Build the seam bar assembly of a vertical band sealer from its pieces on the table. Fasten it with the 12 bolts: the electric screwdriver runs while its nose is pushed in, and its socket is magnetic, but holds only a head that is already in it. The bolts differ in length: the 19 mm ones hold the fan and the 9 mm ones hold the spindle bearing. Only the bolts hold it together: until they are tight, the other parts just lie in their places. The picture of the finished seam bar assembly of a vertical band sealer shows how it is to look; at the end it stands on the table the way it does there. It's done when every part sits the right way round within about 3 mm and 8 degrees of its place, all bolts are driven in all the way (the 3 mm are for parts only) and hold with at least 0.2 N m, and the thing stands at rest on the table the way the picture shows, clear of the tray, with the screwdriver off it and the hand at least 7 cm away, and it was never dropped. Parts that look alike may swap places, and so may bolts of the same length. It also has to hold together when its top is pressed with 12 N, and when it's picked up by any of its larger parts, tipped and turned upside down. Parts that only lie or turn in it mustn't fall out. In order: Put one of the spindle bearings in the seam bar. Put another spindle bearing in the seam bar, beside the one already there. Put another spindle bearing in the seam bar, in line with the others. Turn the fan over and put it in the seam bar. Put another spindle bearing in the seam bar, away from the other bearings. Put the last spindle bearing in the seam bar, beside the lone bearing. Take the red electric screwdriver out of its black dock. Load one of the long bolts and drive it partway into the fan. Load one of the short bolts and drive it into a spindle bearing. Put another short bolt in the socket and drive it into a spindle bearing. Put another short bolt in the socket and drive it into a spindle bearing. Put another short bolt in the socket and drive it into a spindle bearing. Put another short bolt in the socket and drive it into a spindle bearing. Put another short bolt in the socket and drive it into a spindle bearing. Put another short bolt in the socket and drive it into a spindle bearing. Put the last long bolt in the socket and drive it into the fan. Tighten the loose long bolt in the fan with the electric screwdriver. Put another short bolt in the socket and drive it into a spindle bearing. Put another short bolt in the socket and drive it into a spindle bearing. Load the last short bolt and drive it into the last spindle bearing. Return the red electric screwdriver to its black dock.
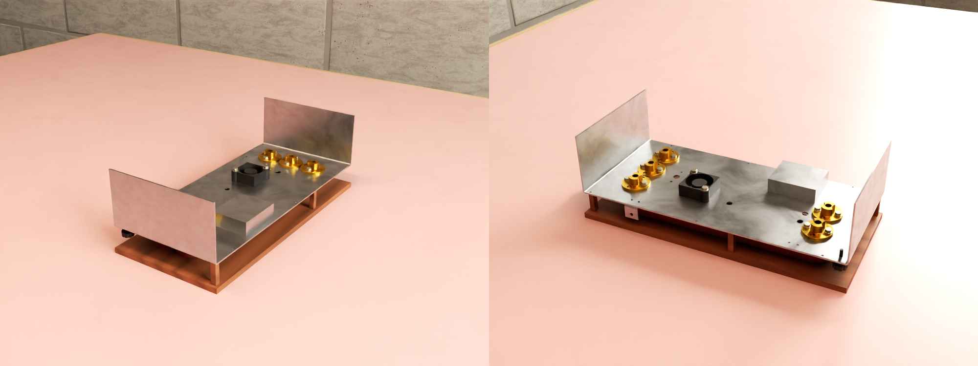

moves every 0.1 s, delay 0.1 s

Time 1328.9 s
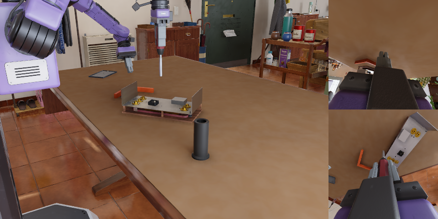C521 R496545534499600500528500404028e445465472 L458590619525581448590500543002e390498605

L539495440482503492500
L537494439482503492500
L535493438482504492500
L533492438482504492500
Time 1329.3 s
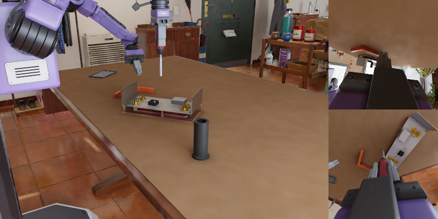C521 R496545534499600500528500404028e445465472 L470588600529567432592500540002e395503605

L533492438481503492500
L531493438481503492500
L529493437481503493500
L526492437481503493500
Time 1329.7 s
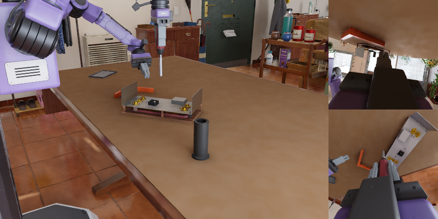C521 R496545534499600500528500404028e445465472 L481586580531549419593500536002e400509603

L524492435482503493500
L521492435482503493500
L519492436482503494500
L517493440483503495500
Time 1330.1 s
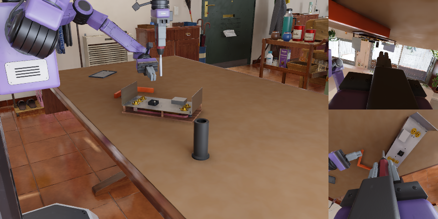C521 R496545534499600500528500404028e445465472 L488583559530529409595500532002e405517600

L515494446486503496500
L512495455489502496500
L508496466
L505498477496500499500
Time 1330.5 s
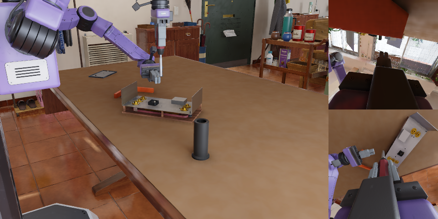C521 R496545534499600500528500404028e445465472 L493581543529515405596500529002e410523596

L504499486
L503500491
L502500495
hold
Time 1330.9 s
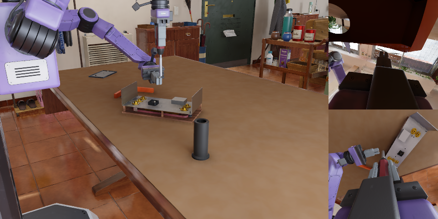C521 R496545534499600500528500404028e445465472 L494581540529514405596501529002e411523595

hold
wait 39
R499500503
R498500506e505503501
R496501510
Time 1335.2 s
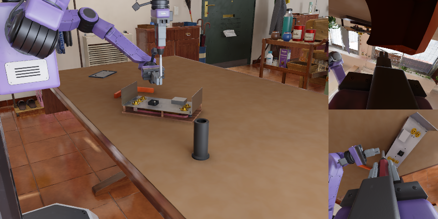C521 R496545535499600500528500404028e446465473 L494581539529514405596501529002e411523595

R496501512e508505502
R496502511
R496502509
R497504505
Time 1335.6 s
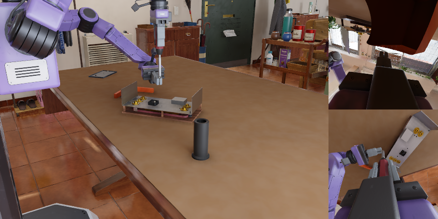C521 R495545538499600500528500404028e448467474 L494581539529514405596501529002e411523595

R498505502
R499504501
R500503500
hold
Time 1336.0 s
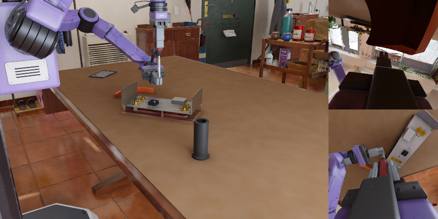C521 R494547539499600500528500404028e448467474 L494581539529514405596501529002e411523595

hold
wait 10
R500500500500497500500
R499500500500493500500
R499500500500487500500
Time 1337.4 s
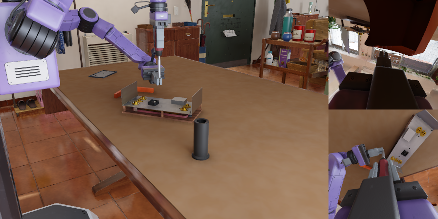C521 R494547539499600500530500405028e448467474 L494582539529514405596501529002e411523595

R499500499500482500500
R500500499500478500500
R500500499500476500500
R500500499500476500500
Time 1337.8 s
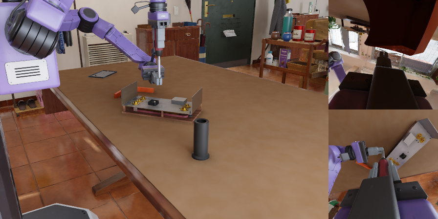C521 R494547539500600500548500412028e450467473 L494581539529514405596501529002e411523595

R500500500500476500500
R500500500500476500500 L499499500499500499500
R500500500500476500500
R500500499500476500500
